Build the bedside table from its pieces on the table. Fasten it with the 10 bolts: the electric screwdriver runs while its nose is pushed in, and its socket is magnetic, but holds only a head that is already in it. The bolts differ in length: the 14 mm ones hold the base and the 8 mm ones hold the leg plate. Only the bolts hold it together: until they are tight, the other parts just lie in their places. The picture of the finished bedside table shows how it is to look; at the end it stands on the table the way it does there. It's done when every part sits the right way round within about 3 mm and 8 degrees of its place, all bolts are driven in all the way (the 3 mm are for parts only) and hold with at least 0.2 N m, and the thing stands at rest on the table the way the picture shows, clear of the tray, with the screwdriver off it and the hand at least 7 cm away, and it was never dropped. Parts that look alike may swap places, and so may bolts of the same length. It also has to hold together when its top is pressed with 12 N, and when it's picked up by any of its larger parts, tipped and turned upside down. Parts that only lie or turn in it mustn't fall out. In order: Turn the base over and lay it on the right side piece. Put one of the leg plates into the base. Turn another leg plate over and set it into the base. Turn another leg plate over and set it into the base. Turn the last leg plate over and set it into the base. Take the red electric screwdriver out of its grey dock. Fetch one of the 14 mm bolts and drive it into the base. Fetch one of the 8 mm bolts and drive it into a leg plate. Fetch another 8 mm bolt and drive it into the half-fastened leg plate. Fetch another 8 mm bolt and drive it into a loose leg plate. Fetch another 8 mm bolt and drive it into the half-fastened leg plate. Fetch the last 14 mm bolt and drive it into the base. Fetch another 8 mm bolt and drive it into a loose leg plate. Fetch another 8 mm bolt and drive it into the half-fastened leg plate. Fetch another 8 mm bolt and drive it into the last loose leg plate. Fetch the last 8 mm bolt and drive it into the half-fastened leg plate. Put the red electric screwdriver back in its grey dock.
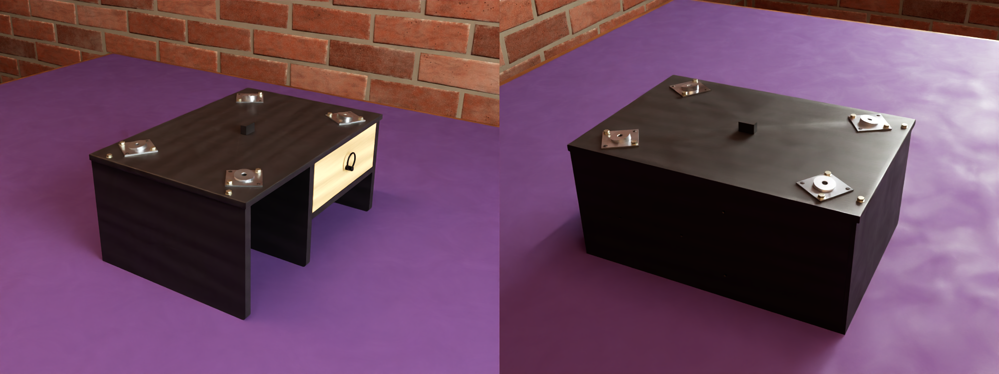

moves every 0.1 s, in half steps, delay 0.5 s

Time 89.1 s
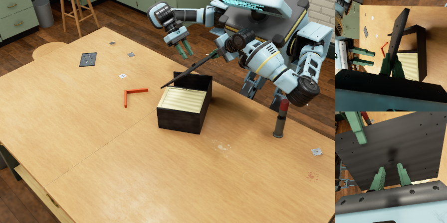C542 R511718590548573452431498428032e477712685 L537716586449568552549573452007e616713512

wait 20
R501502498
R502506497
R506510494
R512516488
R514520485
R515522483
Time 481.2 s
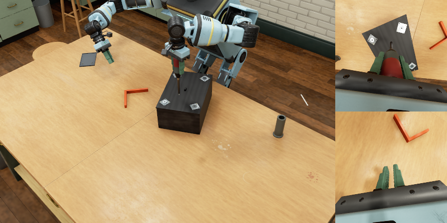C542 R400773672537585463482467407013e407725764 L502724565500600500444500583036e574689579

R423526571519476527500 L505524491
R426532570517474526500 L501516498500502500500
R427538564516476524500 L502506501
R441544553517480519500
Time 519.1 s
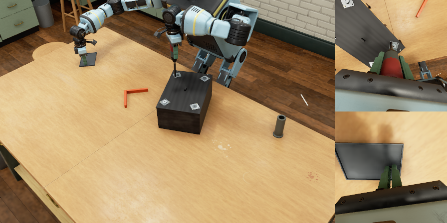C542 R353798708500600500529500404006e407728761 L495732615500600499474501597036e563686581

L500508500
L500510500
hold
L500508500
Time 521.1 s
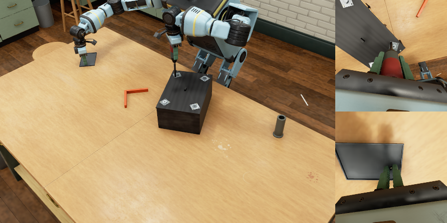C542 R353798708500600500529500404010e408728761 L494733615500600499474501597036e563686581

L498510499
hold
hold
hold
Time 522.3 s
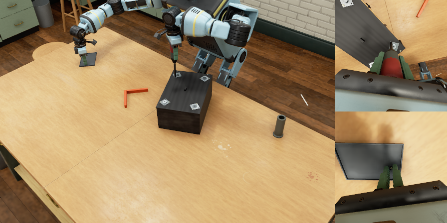C542 R353798708500600500529500404010e408728761 L494733615500600499473501596036e563686581

hold
hold
hold
hold
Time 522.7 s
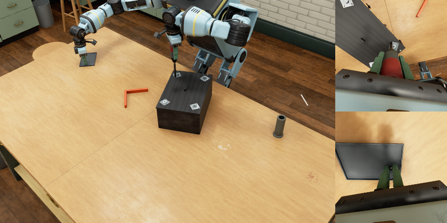C542 R353798708500600500529500404010e407728761 L494732615500600499474501597036e563686581

hold
L500500500
R498502499 L500496500
R496502500 L500488500
R492500498 L500472500
R490498497 L497458501500502500500e499478509
R489500496 L483460501500510500500
R490502497 L464466502500520500500
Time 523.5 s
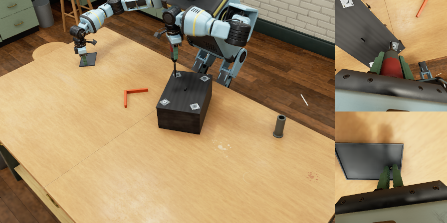C542 R353798708500600500529500404010e407728761 L494732615500600499474501597036e563686581

R492504498 L438478503500532500500
R496504500 L418488505500542500500
L405496507500548500500
R497504501500500500490 L401498506499548502500
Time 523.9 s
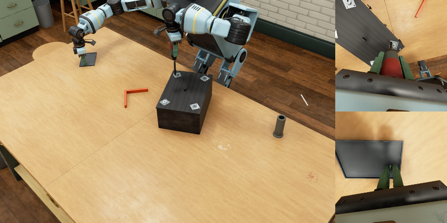C542 R351798708500600500529500404010e407728759 L494727614500600499475501597036e561683582

L413502506499544502500
L431508503499536502500
L456514500499522502500
L479514499500510500500
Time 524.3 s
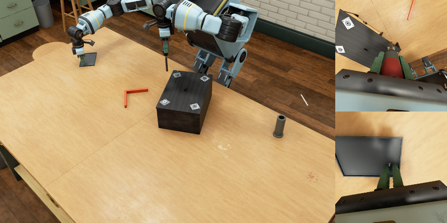C542 R350798707500600500529500404010e407729757 L479722615501600500502500600036e546683588

L492510498500504500500
L498506499
hold
hold
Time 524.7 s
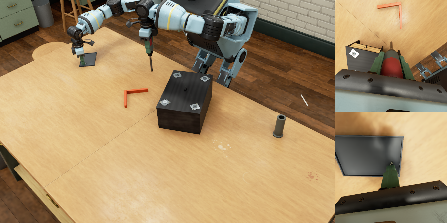C542 R350798707500600500529500404000e407729757 L462724616500600500531500595036e533686594

hold
hold
hold
hold
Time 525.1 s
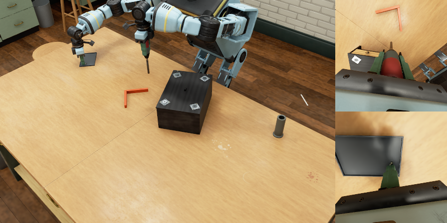C542 R350798707500600500529500404000e407729757 L460726616500600500534500594036e532687594

hold
hold
R501502498500500500514
R501502498500500500510
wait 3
R500500500
R500496500
R502488501
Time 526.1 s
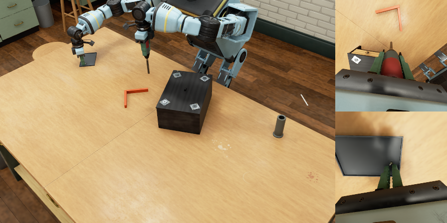C542 R350798707500600500529500404010e407729757 L460726616500600500534500594036e532687594

R502478501
R500474500
R498474499
R500480500
R500488500
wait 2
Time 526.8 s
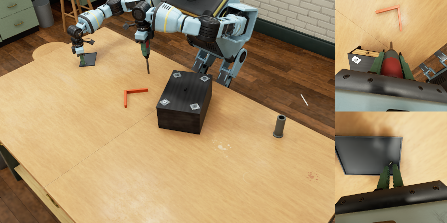C542 R350795707500600500529500404010e407727758 L460726616500600500534500594036e532687594

R500500500
hold
hold
hold
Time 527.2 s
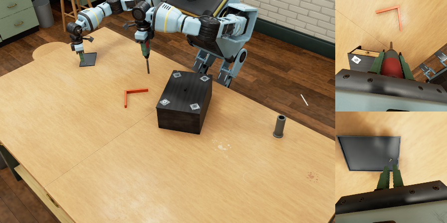C542 R350791707500600500529500404010e407726758 L460726616500600500534500594036e532687594

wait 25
R500500500500502500503
R502502501500506500500
R503504502500514500496
R502508504500524500500
R502510504500530500500
R502512504500534500500
R501514503500536500500e501498503
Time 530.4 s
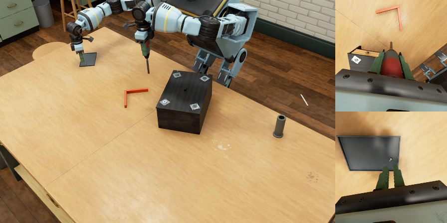C542 R350791707500600500527500404013e407726758 L460726616500600500534500594036e532687594

R501514503500538500500 Le503494502
R502510504500534500500
R502510504500524500500
R502512501500516500500
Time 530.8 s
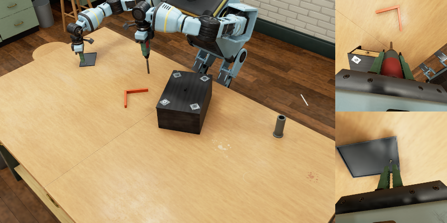C542 R351793708500600500506500400008e407727759 L460726616500600500534500594036e532687594

R501512498
R500510500500502500500
R500506500
R502504501
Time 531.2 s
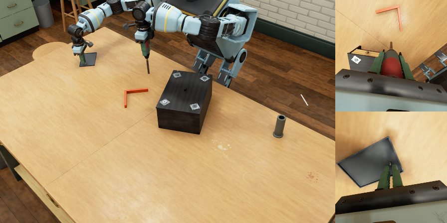C542 R351796709500600500481500402008e407727760 L460726616500600500534500594036e532686594

hold
R502504501500500500492
hold
hold
